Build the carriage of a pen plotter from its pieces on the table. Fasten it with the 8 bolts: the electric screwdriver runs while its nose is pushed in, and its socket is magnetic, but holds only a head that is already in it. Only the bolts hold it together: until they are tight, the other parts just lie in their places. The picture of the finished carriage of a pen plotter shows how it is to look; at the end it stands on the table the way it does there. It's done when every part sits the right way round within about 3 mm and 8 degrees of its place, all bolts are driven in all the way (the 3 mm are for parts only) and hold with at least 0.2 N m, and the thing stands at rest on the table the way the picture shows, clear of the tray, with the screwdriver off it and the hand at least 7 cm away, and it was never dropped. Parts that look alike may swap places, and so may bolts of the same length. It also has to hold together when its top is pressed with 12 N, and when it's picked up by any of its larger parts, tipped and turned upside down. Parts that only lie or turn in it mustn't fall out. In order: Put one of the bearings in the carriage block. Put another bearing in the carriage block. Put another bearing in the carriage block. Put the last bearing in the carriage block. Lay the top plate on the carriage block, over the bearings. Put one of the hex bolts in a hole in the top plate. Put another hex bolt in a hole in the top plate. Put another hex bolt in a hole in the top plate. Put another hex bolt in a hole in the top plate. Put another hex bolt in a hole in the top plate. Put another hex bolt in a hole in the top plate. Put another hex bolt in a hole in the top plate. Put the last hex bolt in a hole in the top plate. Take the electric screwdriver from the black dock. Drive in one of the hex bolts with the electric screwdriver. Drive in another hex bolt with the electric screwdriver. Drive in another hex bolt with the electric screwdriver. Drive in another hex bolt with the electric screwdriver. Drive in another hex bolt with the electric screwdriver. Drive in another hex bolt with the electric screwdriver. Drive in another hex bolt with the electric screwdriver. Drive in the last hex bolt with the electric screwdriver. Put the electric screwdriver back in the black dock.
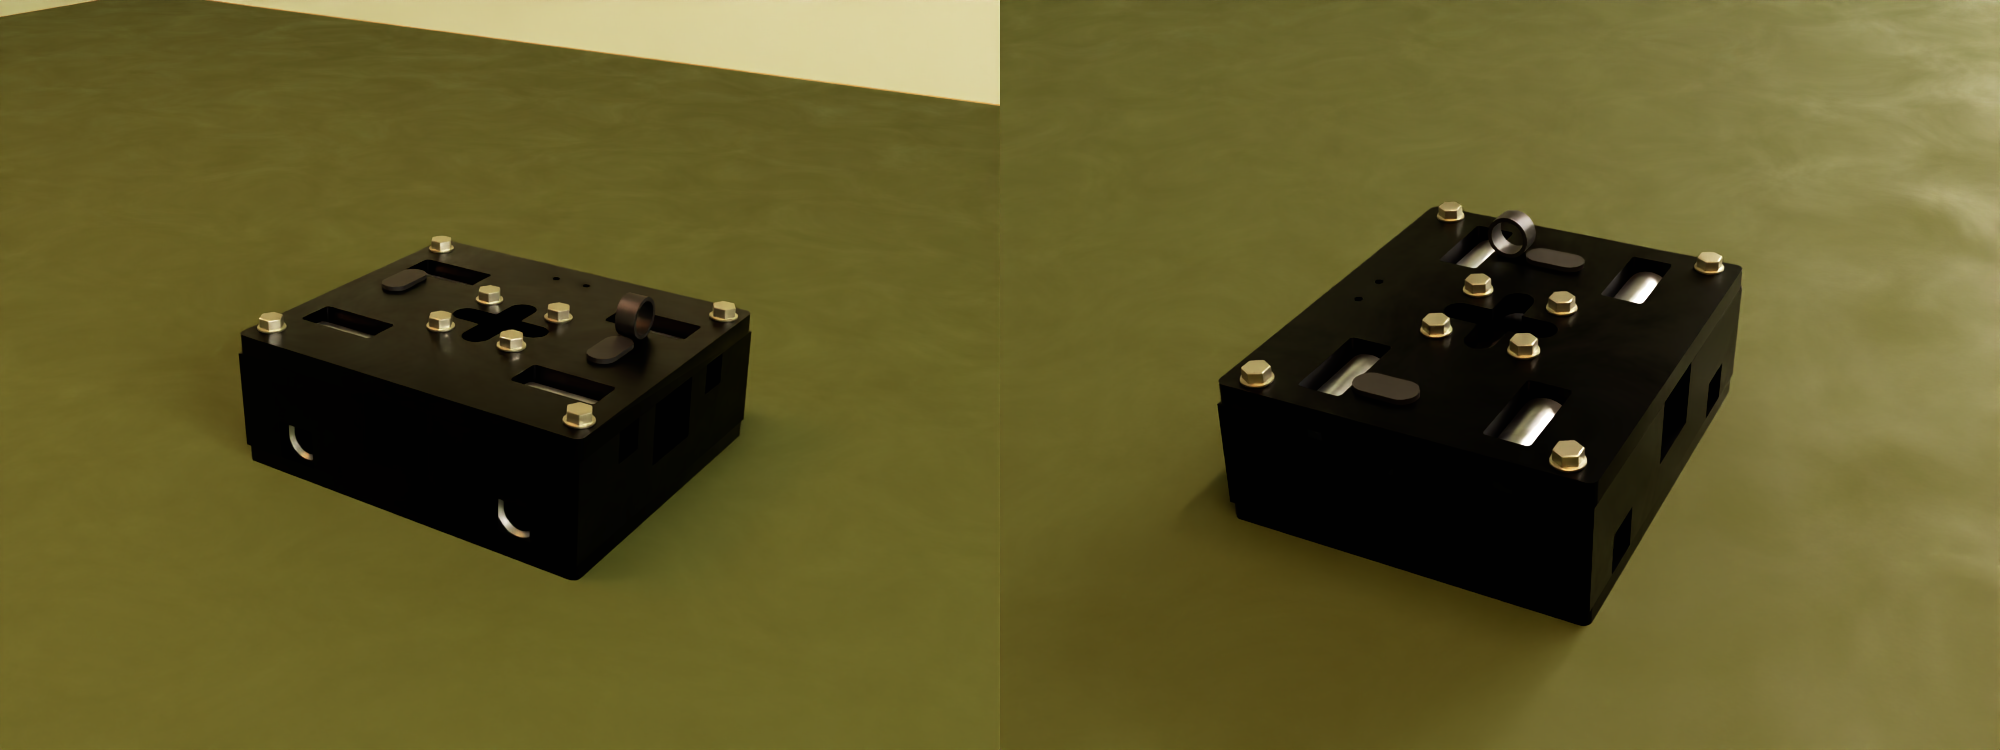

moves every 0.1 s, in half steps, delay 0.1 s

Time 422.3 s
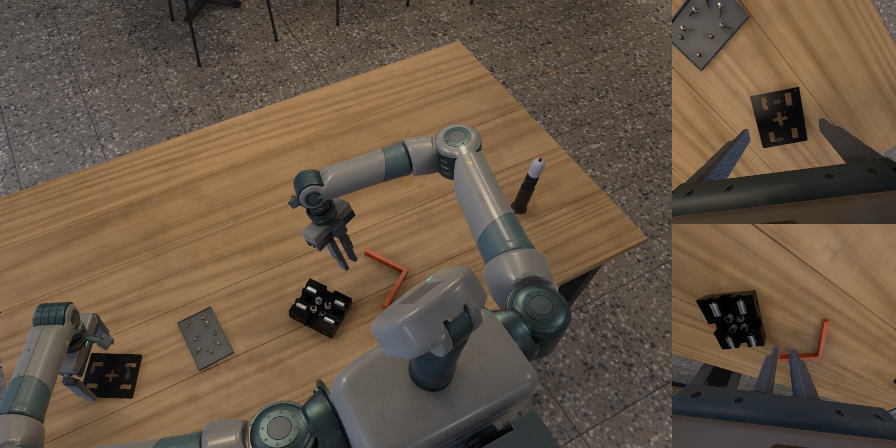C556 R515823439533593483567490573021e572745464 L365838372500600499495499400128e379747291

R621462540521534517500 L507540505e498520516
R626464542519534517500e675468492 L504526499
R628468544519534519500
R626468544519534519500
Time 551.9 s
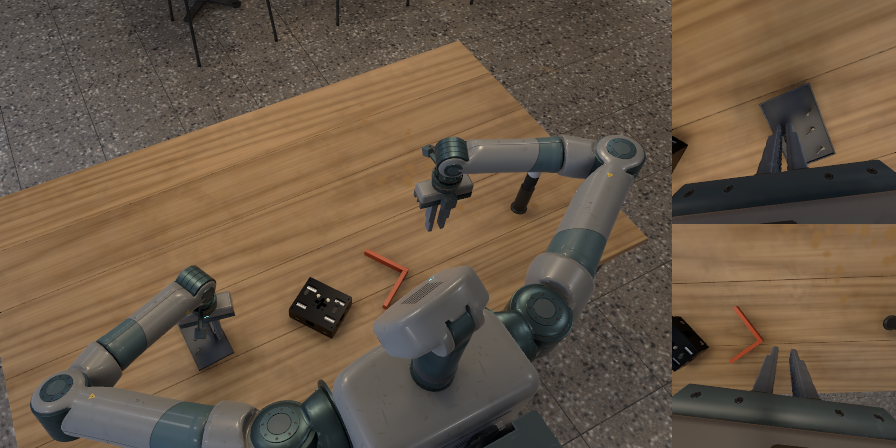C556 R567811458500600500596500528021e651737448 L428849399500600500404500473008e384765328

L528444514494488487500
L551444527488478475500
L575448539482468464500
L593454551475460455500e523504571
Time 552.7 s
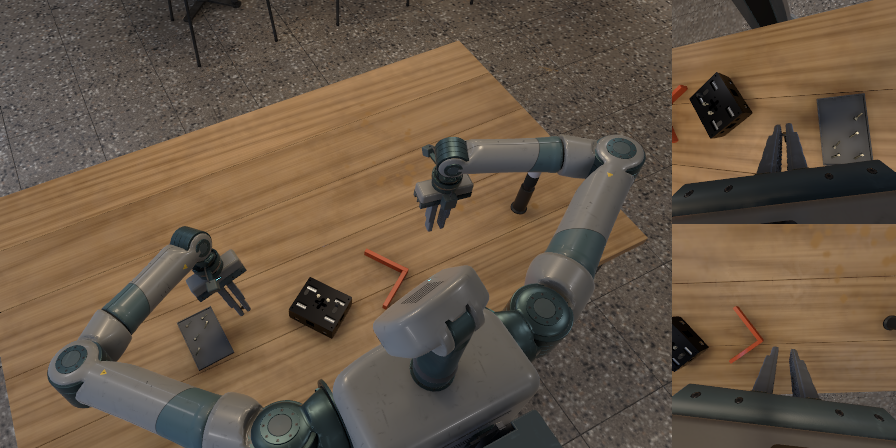C556 R567811458500600500596500528021e651737448 L449834411536592485421522442008e388764343

L616470559456458452500
L614476562452460453500
L612482562451462455500
L610486560449466457500
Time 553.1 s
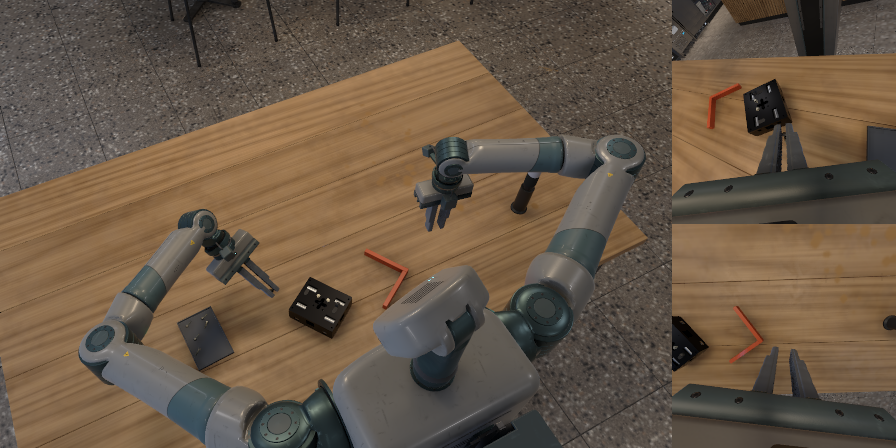C556 R567811458500600500596500528021e651737448 L467829422563574476444523421008e396771356

L608488559447470459500
L595494553452476463500
L578504545459480470500
L553518530470486478500e563536543
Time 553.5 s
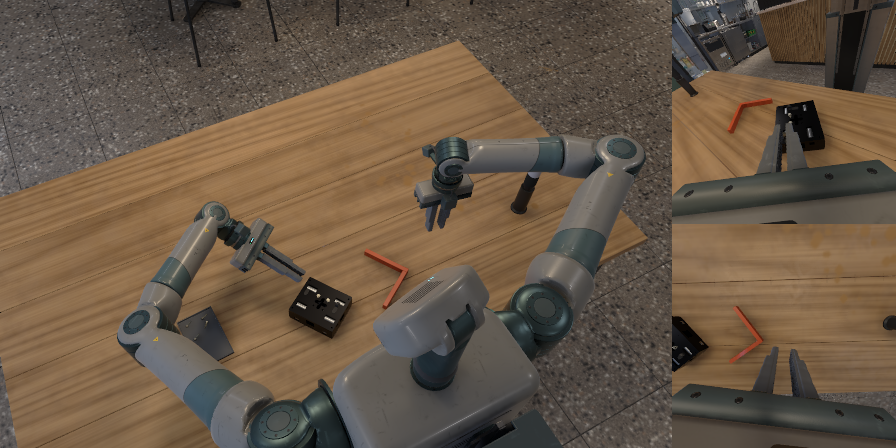C556 R567811458500600500596500528021e651737448 L484828431582549470461508408008e409780368

L531526518
L513526506493496495500
L504518499
L500510498
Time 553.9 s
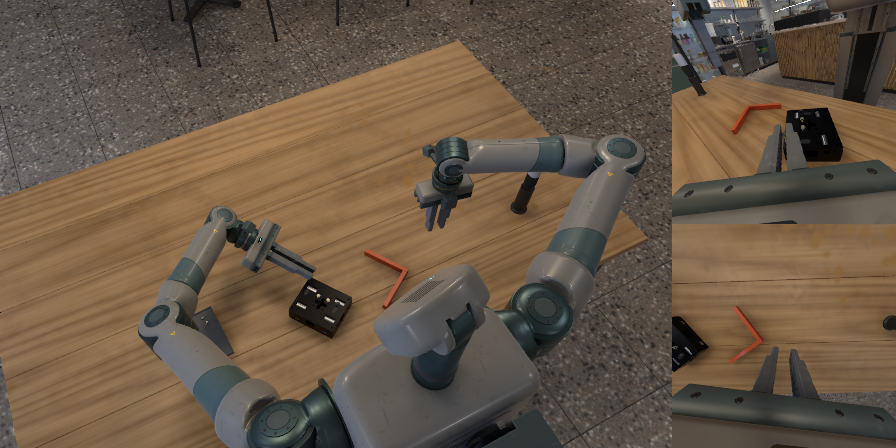C556 R567811458500600500596500528021e651737448 L489832435586540469466502406008e417785373

L499506496
hold
hold
hold
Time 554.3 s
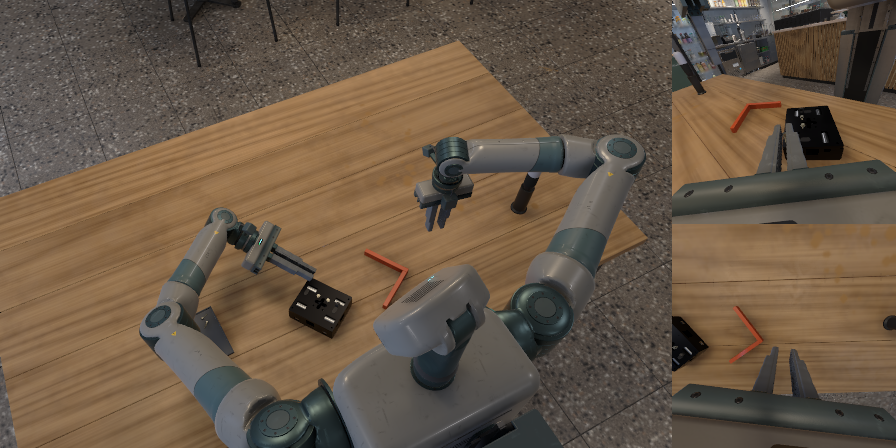C556 R567811458500600500596500528021e651737448 L489833435586540469466502406008e417786373

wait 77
L499502496
L497506494498500500500
L497510494
L497508496
L500506498
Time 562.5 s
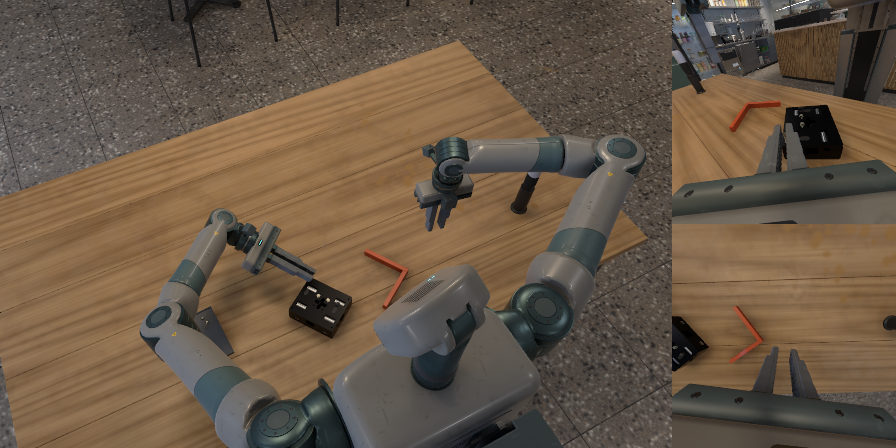C556 R567811458500600500596500528021e651737448 L489834434586540469466501406008e418786373

L502504498
L502502498500500498500
L501500496499498492500
L500498498496498484500
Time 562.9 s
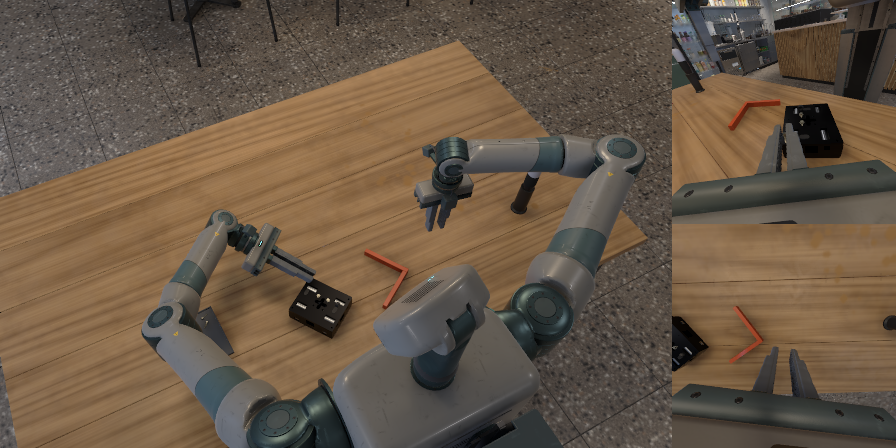C556 R567811458500600500596500528021e651737448 L489835434586540469466501406008e418787374

L498498498492500477500
L496500501490500475500
L496502499491500477500
L498504498494500485500
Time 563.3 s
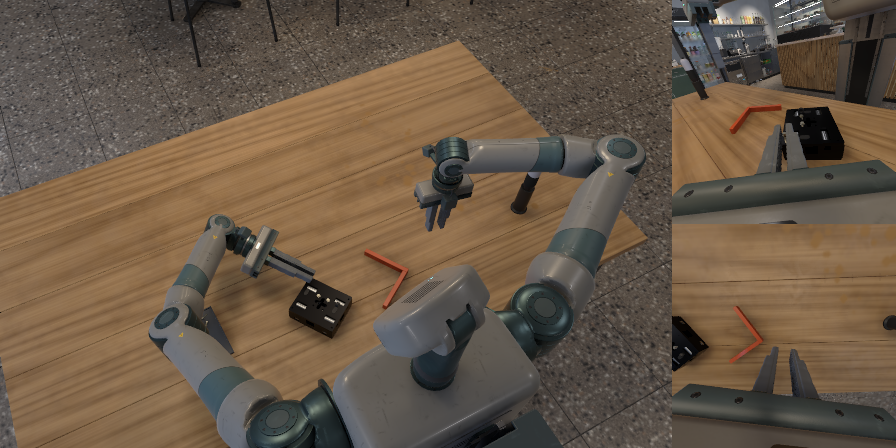C556 R567811458500600500596500528021e651737448 L489835435590529468466501406008e422790375

L498504498
L499502496499500496500
hold
L499500496
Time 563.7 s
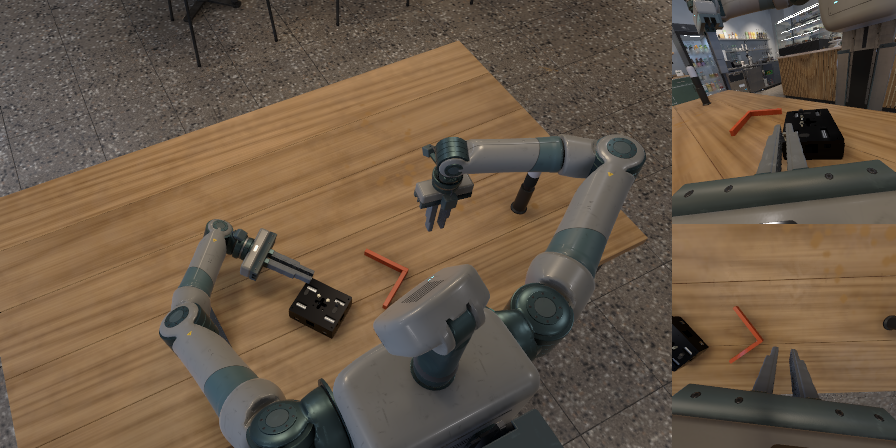C556 R567811458500600500596500528021e651737448 L489836435592522467466500406008e426792376

hold
hold
hold
L500498498
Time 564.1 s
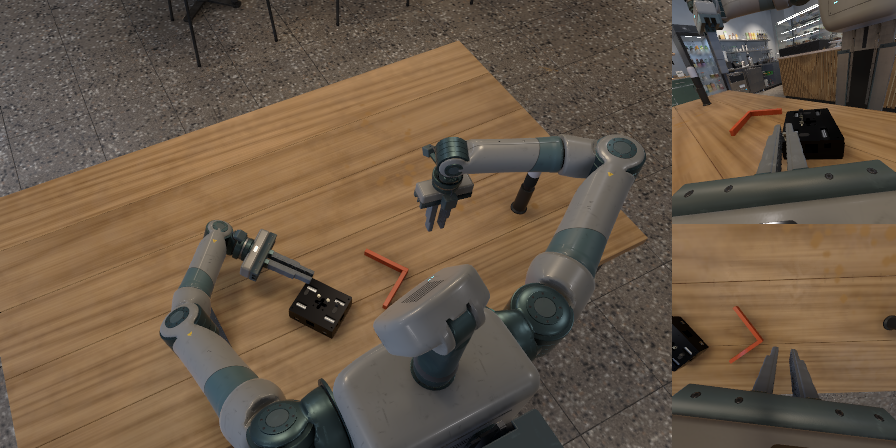C556 R567811458500600500596500528021e651737448 L489836435592522467466500406008e426793376

hold
hold
hold
hold
